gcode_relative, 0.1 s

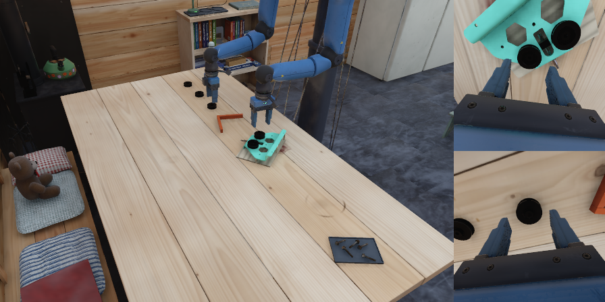R 414 -204 60, 0 0 -100, 9 100 0, 64. L 373 188 109, 0 0 -100, 99 -13 0, 58. Base. Camera 1119 1223 891, -39 -70 -60, -88 48 1

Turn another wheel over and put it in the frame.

T1 G91 G1 X1.0 Y-1.2 Z-4.3
